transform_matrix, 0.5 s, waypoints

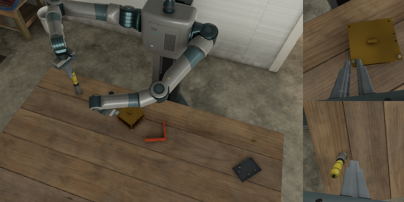R 443 -480 278, 0 1 -100, 95 -30 0, 0. L 501 -177 119, -42 16 -89, 35 94 0, 14. Base. Camera 1239 275 1468, -54 -16 -82, -32 95 2
right matrix: 0.298 0.954 0.000 0.443 0.954 -0.298 0.005 -0.480 0.005 -0.001 -1.000 0.278; gripper: 0.000
left matrix: -0.834 0.354 -0.423 0.501 0.314 0.935 0.164 -0.177 0.454 0.004 -0.891 0.119; gripper: 0.014
base: 0.000 0.000 0.000

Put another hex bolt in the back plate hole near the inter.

right matrix: 0.298 0.954 0.000 0.444 0.954 -0.298 0.004 -0.480 0.004 -0.001 -1.000 0.278
left matrix: -0.833 0.355 -0.425 0.502 0.314 0.935 0.165 -0.177 0.456 0.004 -0.890 0.132
